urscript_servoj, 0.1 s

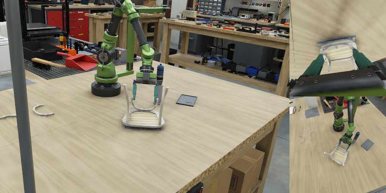R joints -25 11 -20 136 -62 29 95, 348 -52 84, 33 -37 -87, 75 67 0, 92. Camera 1208 -1032 596, -62 70 -36, 73 68 6
servoj([-0.4432, 0.1904, -0.3574, 2.3753, -1.0753, 0.5057, 1.6559])
rq_move(6)

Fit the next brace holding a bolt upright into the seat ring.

servoj([-0.4424, 0.1988, -0.3575, 2.3730, -1.0743, 0.4978, 1.6614])
rq_move(0)
